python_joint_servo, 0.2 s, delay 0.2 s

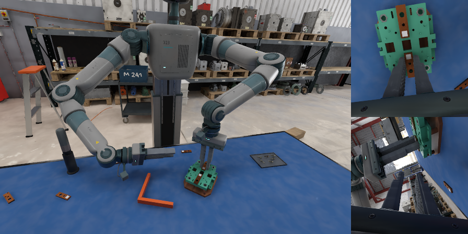R joints 43 47 -80 82 -14 53 -1, 535 -115 108, 0 100 -9, -50 -8 -86, 24. L joints 82 15 -112 89 -98 66 34, 590 25 58, 1 -1 -100, -69 -72 0, 16. Torso joints 773. Base. Camera 1069 -254 551, -86 24 -44, 25 97 4
right.servo_j([0.757, 0.827, -1.388, 1.436, -0.244, 0.929, -0.021])
right.gripper.move(0.024)
left.servo_j([1.439, 0.257, -1.962, 1.557, -1.716, 1.143, 0.595])
left.gripper.move(0.016)
torso.move(0.773)
base.move(0.000, 0.000, 0.000)

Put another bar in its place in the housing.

right.servo_j([0.757, 0.826, -1.389, 1.435, -0.244, 0.930, -0.020])
left.servo_j([1.437, 0.256, -1.965, 1.561, -1.728, 1.140, 0.604])
left.gripper.move(0.031)
